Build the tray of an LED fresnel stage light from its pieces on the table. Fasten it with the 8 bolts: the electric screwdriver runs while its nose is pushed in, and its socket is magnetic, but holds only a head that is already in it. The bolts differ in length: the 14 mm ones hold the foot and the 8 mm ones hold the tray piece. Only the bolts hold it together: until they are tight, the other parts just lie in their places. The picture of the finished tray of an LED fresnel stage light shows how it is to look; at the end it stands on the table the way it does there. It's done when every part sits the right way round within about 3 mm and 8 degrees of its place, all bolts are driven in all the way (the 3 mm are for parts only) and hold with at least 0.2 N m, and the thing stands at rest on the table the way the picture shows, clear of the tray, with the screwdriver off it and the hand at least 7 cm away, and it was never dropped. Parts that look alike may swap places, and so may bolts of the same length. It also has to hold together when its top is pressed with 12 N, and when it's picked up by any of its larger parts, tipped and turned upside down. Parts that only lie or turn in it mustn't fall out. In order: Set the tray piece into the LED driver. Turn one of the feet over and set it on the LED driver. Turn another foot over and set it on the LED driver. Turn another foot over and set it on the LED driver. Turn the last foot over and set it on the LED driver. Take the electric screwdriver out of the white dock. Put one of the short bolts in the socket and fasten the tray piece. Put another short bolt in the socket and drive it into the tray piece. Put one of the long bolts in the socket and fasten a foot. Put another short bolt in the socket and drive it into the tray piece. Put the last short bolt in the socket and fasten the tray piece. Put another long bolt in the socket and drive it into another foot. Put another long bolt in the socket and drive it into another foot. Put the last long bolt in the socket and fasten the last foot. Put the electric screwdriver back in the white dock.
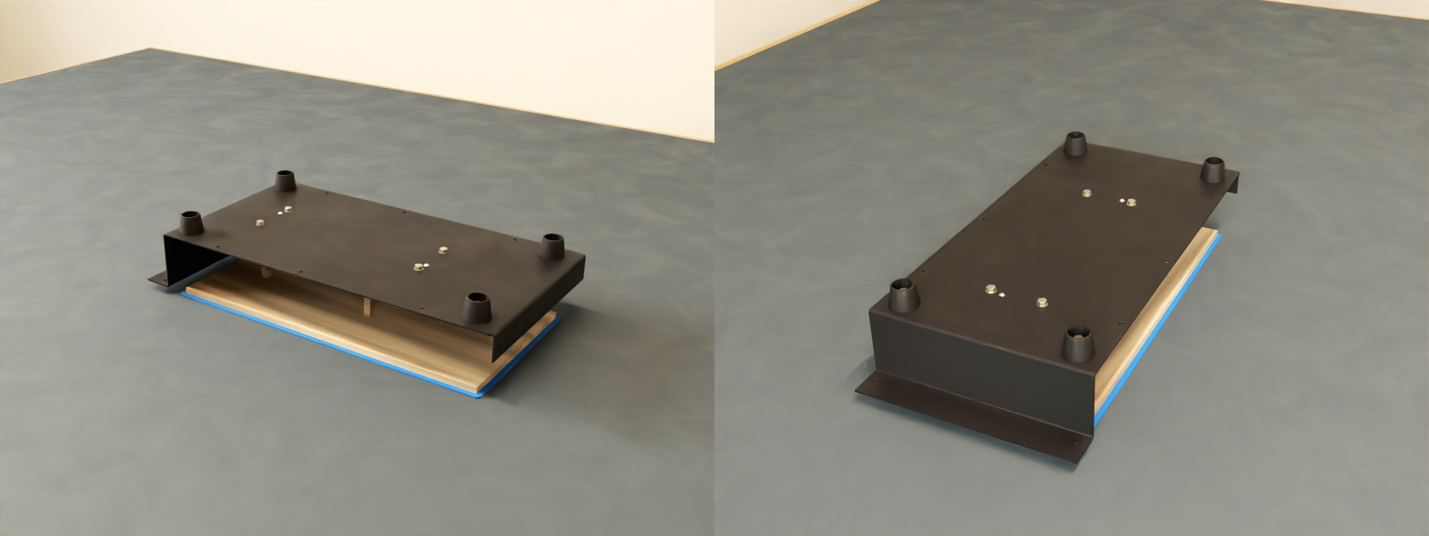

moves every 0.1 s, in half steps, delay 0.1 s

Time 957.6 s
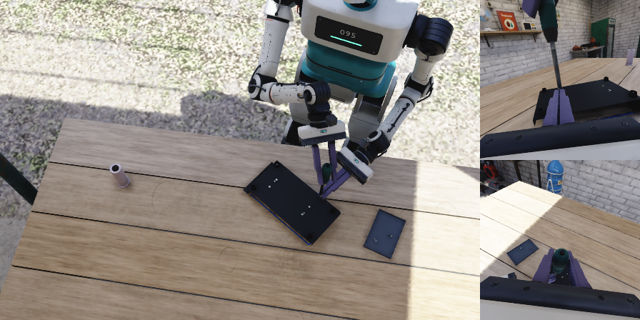C563 R552849407513568428401502485031e507854497 L552892414425516435434500576001e646884519

R496500500500522500500
hold
hold
hold
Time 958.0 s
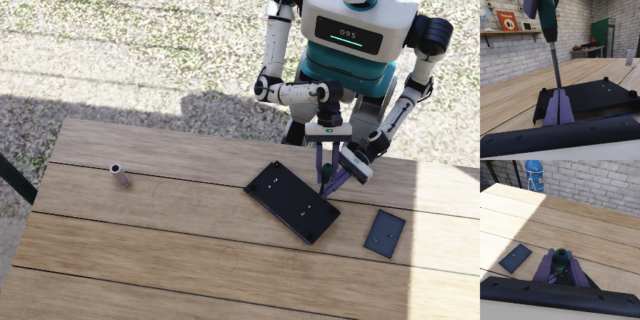C563 R551849407500568427400502502031e511853495 L552892414425516435435500576001e646884519

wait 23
R500498500
R500492500
R500488500
R500486500
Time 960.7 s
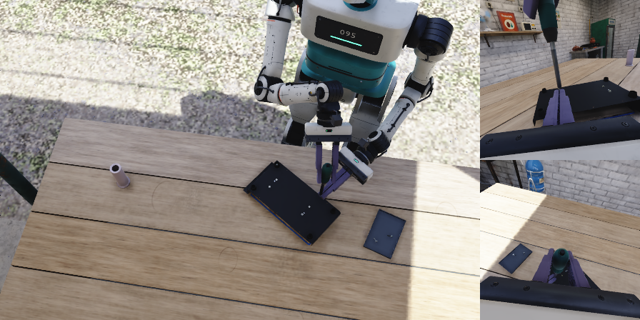C563 R551849407500568427400502501031e511853495 L552892414425515435434500576001e646884519

R500486500
R500490500
R500494500
hold
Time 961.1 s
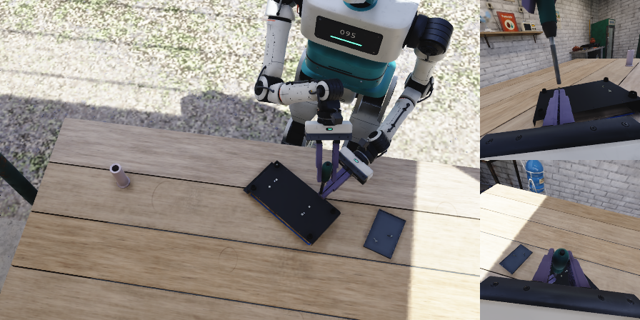C563 R551846407500568427400502501031e511851494 L552892414425515435435500576001e646884519

hold
hold
hold
hold
hold
R501498502
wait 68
R502504499
R504508500
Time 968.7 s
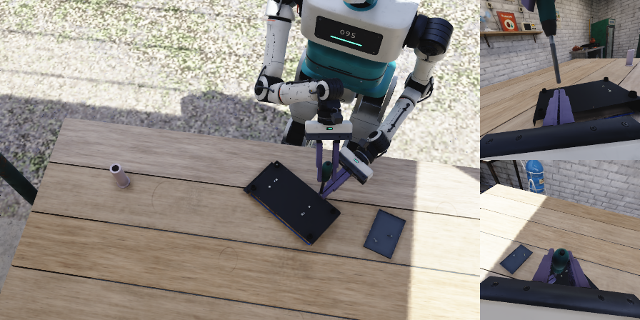C563 R551846407500568427400502501031e512851494 L552892414425516435435500576001e646884519

R503510501
R501510502
R501508502
R500504500
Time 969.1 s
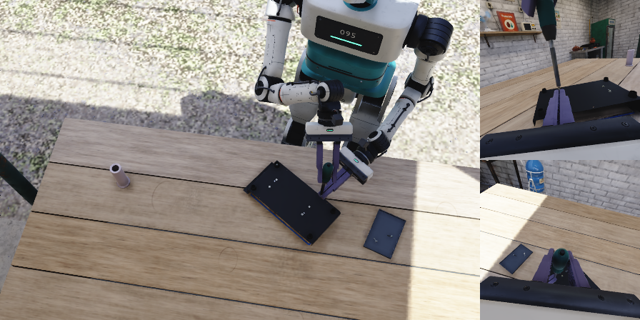C563 R551848407500568427400502501031e512853495 L552892414425516435435500576001e646884519

hold
hold
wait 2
R501500502
hold
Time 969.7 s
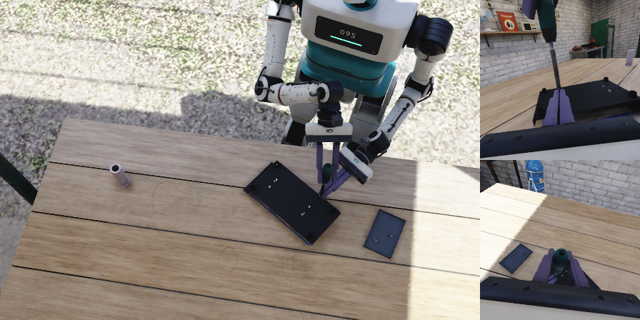C563 R551849407500568427400502501031e512853495 L552892414425516435435500576001e646884519

hold
hold
R503500501502490499500
R504502500502476499500
R507504501500466500500
